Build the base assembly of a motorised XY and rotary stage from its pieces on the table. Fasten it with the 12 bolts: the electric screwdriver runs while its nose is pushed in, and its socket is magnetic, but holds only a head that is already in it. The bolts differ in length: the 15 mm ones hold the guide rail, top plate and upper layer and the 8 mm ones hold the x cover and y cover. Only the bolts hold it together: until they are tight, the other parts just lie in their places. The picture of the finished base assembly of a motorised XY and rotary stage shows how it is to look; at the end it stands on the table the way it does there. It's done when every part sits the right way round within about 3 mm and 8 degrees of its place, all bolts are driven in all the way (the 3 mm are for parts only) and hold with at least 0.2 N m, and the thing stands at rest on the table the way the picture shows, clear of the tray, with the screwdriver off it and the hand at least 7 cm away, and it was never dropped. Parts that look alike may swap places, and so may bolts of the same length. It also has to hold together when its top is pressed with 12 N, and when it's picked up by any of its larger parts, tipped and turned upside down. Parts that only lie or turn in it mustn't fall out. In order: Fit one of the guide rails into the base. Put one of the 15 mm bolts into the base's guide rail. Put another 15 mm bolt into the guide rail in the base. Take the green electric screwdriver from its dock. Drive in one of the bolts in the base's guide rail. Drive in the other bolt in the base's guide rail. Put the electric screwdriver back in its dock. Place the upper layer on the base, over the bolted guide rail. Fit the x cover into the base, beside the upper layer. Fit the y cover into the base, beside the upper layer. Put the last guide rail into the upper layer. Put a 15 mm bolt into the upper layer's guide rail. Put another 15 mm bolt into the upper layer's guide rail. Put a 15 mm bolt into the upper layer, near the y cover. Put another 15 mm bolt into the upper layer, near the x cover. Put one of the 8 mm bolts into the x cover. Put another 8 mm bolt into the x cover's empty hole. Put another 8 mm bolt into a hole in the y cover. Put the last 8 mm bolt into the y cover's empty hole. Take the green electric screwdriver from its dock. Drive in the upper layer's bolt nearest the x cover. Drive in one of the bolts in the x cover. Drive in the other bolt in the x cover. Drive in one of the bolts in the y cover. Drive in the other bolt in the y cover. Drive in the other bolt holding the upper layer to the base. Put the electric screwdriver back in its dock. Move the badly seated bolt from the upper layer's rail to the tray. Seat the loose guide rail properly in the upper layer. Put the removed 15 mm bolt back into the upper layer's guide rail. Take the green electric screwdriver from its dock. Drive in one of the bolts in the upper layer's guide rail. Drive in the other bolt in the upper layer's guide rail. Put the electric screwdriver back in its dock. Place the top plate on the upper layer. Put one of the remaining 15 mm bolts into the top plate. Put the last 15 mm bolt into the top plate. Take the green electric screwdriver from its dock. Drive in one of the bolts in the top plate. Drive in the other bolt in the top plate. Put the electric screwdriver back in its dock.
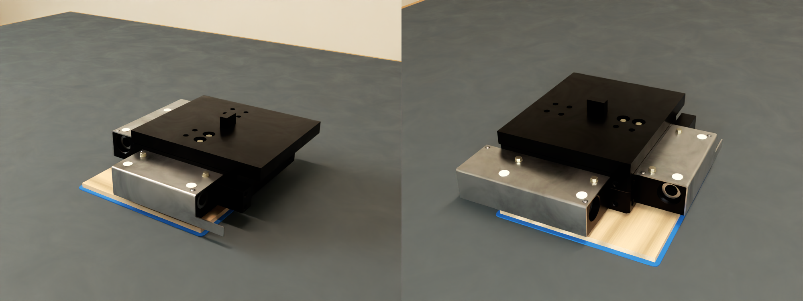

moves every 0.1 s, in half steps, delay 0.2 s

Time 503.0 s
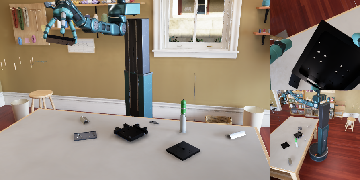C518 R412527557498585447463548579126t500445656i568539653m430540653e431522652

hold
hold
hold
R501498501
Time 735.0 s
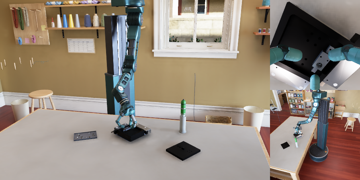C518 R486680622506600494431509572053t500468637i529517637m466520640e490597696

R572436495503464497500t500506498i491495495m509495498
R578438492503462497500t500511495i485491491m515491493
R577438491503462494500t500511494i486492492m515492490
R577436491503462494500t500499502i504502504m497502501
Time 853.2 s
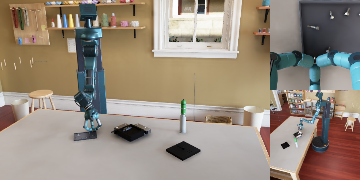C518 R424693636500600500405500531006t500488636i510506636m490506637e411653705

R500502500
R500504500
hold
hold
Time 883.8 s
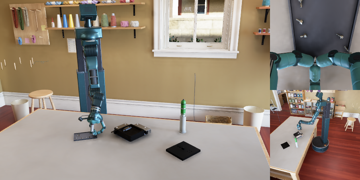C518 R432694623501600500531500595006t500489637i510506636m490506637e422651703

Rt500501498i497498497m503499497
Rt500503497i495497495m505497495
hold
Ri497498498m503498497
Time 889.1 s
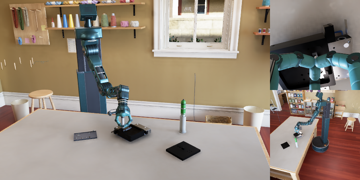C518 R477682620500600500504500600001t500491636i508504636m493504636e444638692

hold
hold
hold
R502500501
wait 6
R502502501
R502504501
R500504500
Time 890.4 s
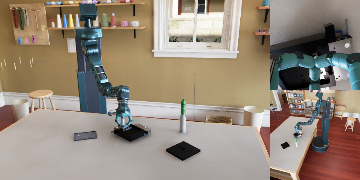C518 R478683620500600500504500600001t500491636i508504636m493504636e444638692

hold
Rm502500499
Rm502500499
Rm502500499
Rm501500499
R500502500m501500499
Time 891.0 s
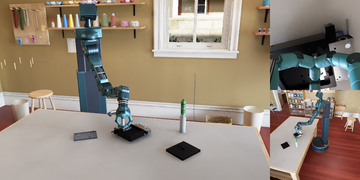C518 R478683620500600500504500600001t500491636i508504636m493504636e444638693

R500504500m502500499
Rm502500499
hold
hold
hold
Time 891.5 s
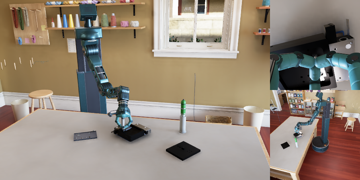C518 R478684620500600500504500600000t500491636i507504636m493504636e444638693

hold
hold
hold
hold
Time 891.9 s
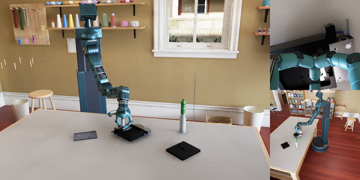C518 R478684620500600500504500600000t500491636i507504636m493504636e444638693

R500502500
R498504499
R498506499
hold
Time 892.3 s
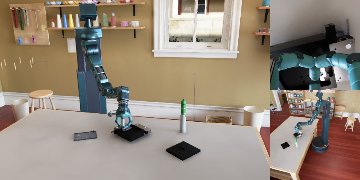C518 R478684620500600500504500600000t500491636i507504636m493504636e444638693

hold
Rm501500499
Rt500499500i501501500m499500500
Rt500498501i502501501m498501501
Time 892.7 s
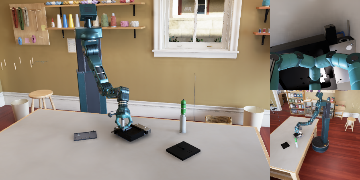C518 R478685620500600500504500600000t500491636i507504636m493504636e443639693

Ri503502501m497502501
Ri502501501
Rt500499500
R499500502
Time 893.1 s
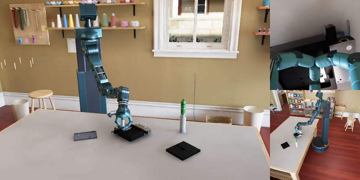C518 R478685620500600500504500600004t500489636i509505636m491505637e443639693

hold
hold
hold
Rt500498500i502501500m498501500
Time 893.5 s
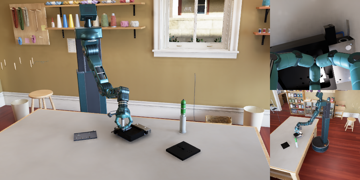C518 R478685620500600500504500600006t500489636i510506636m490506637e443639693

hold
hold
hold
R500498500t500499500i501501500
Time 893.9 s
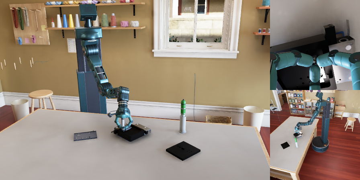C518 R478685620500600500504500600010t500487636i511507636m488507637e443639693

R500496500
R501492498t500498500i502501500m498501500
R501488498t500498500
R500486500t500496500i504502500m496502500
R500486500
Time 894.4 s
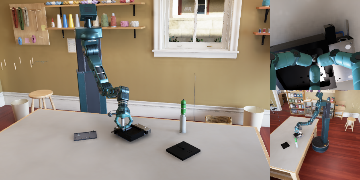C518 R478684620500600500504500600012t500485636i513507636m488507637e443639693

R500490500
hold
hold
hold
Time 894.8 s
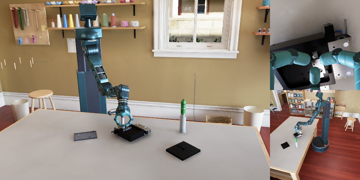C518 R478681620500600500504500600019t500482636i516509636m484509637e444638692

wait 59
R495494503500502500500
R484486505497506501500
R463484511496512501500
R436496521493522502500
R413510528492530504500
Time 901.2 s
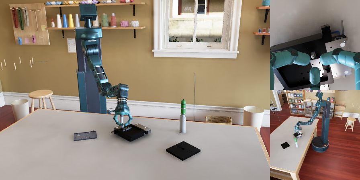C518 R476679621500600499507501600020t500482636i516509637m484509637e443639693

R401516533490534505500
R401516533490534505500
R401516533490536505500
R401518533492536506500
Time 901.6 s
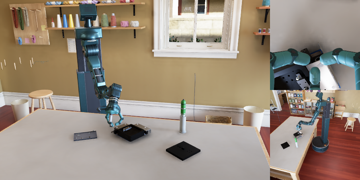C518 R458681626497600493527508596020t500482636i516509637m484509637e436647700

R401518533492534506500
R406518530490532505500
R415520527492530504500
R434524521494524504500
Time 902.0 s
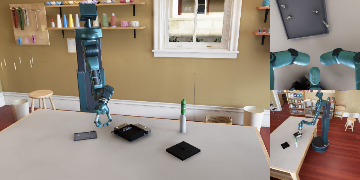C518 R437685633492599487549515586020t500482636i516509637m484509637e427654710

R460532512497514503500
R482532505
hold
hold
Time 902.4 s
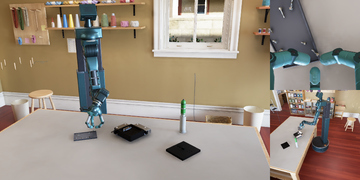C518 R425690637488598485561519577020t500482636i516509637m484509637e421657718

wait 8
Rt500503500i498499500m503499499
R500504500t500501500i499499500m502499499
R500508500t500503498i496498497m504498497
R500512500t500503498i495497497m505497497
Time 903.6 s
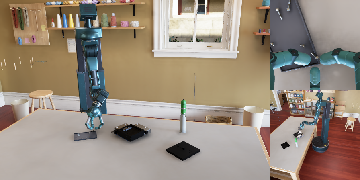C518 R425691637488598485561519577018t500483636i515509637m485509637e421657718

R500514500i496498498m504498498
R500514500
R500512500t500502500i499499500m501499500
Rm501499500
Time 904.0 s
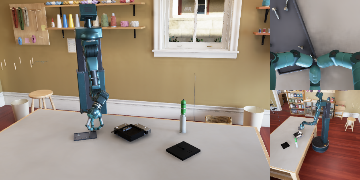C518 R425694637488598485561519577009t500486635i511506634m490506634e421657719

Ri499499500
Rt500502500i498499500m502499500
Rt500499502i501501503m498501503
hold
Ri502501502
R500502500
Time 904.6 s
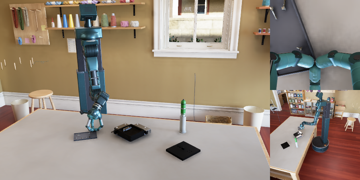C518 R425695637488598485561519577005t500488635i510506635m491505635e421657719

R500504500
hold
Rm499501500
R500504500
Rt500505500i496498500m503498501
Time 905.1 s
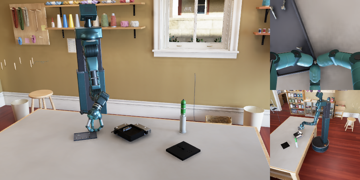C518 R425695637488598485561519577009t500487637i511507637m489506636e421657719

Ri495497500m503498501
Rt500505500m503498501
Rt500500499i499499499m500500499
Rt500501498i496498496m503498497
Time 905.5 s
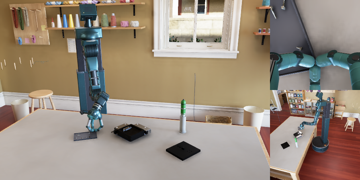C518 R425695637488598485561519577003t500491637i509505637m491505636e421657719

Rt500502498i495497495m504498496
R500504500t500502499
Rt500501500i497498498m504498498
hold
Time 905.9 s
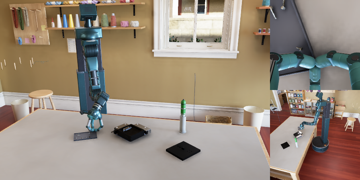C518 R425695637488598485561519577002t500492635i508505636m491505635e421657719

hold
hold
hold
Rm504498497
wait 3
R500498500t500500501
R501494498i496499498
R501490498i497499498
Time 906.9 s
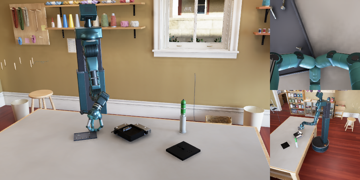C518 R425695637488598485561520577001t500492635i508505636m492505635e421657719

R498490499t500501500i497499498
R500492500i496499498m504498497
R500496500t500502499i497499498
Ri497499498
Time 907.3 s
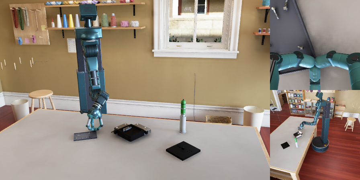C518 R425694637488598485561519577001t500491636i508504636m492504635e421657719

Ri497499498m503498499
Rt500502499i497499498
Ri497499498
Ri497499498m503498497
